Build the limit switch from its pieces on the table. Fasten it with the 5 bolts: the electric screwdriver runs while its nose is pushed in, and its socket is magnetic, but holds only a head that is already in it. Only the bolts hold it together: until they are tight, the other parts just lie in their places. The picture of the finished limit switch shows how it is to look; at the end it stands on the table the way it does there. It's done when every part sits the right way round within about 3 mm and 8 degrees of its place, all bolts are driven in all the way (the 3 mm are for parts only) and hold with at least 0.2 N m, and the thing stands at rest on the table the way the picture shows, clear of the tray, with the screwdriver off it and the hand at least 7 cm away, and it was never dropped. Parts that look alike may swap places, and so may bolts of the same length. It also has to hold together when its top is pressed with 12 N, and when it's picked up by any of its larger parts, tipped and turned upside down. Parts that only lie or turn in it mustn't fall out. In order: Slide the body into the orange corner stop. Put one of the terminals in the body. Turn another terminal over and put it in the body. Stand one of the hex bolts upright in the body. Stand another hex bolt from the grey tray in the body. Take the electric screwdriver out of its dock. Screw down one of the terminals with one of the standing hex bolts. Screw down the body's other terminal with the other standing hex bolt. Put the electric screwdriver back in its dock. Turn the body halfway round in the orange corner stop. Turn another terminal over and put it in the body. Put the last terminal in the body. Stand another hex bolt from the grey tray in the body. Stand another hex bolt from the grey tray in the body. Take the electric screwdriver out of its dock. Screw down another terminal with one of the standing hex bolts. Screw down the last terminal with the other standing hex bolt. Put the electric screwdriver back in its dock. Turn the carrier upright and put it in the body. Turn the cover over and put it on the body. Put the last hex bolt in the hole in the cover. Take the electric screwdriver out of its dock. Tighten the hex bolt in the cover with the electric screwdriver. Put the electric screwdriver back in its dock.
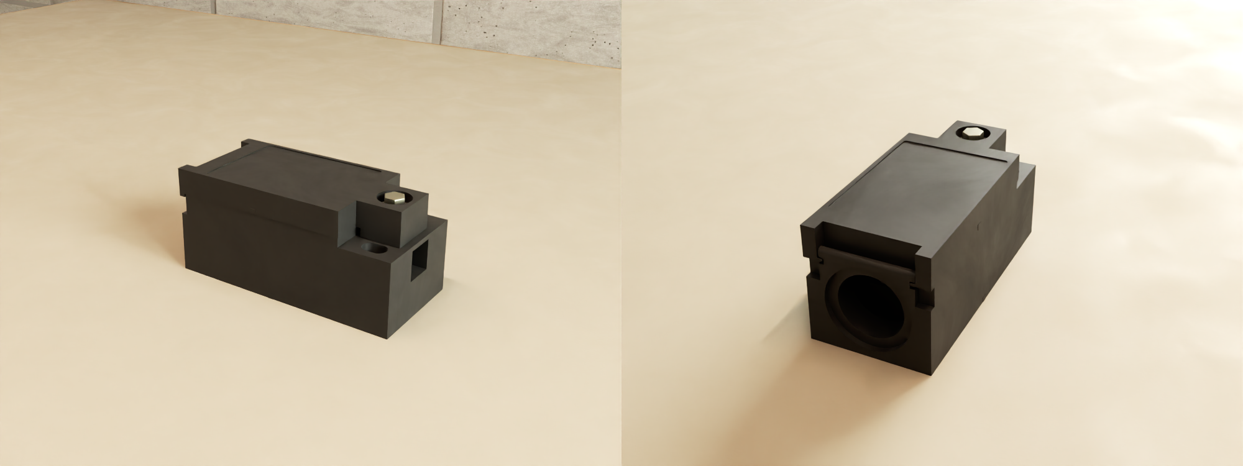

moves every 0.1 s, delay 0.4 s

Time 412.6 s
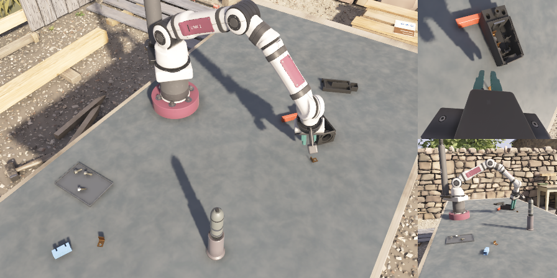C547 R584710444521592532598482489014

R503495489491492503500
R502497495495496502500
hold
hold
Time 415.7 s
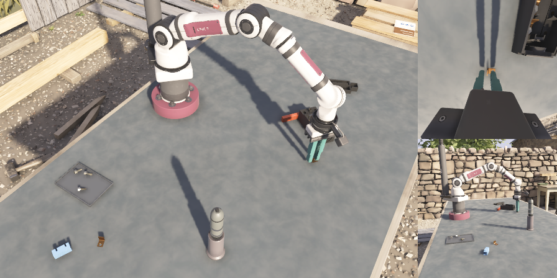C547 R586716431503600500595497531014

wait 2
R500500500500501500486
hold
R500500500500500500500
hold
R500499500
R500496500
R500493501500501500500
R497488506501505501500
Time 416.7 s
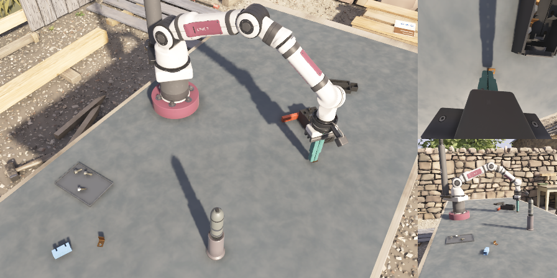C547 R586716431503600500595497530000

R494483514503511503500
R491480524505519505500
R489479533507528507500
R490480541508536510500
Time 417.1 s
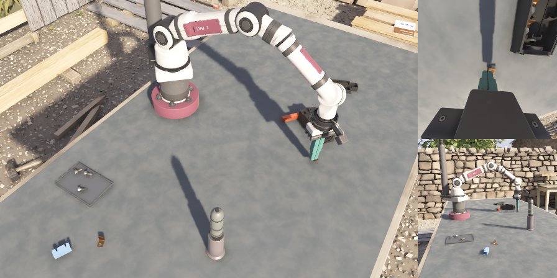C547 R586714432503600500596497529000

R494482545508542512500
R502486544506545513500
R509489541505546514500
R518493537504545513500
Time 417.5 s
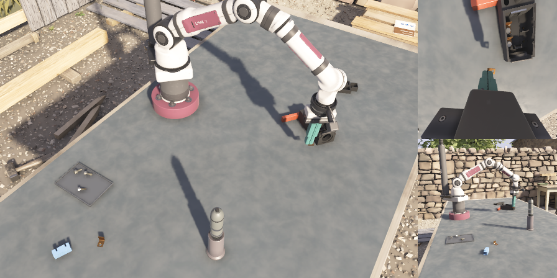C547 R582705443497600508600503497000

R525498532503543512500
R528501525503536509500
R526503518502528507500
R520504511501519504500
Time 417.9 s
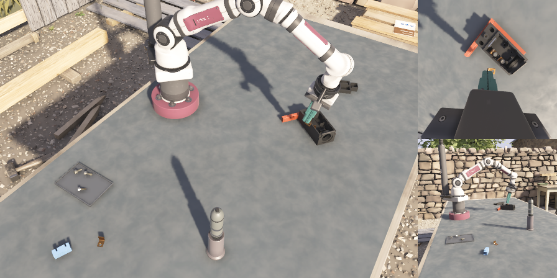C547 R584699460489597520575522438000

R514504506500511501500
R508502503500505500500
hold
R501501500501501499500
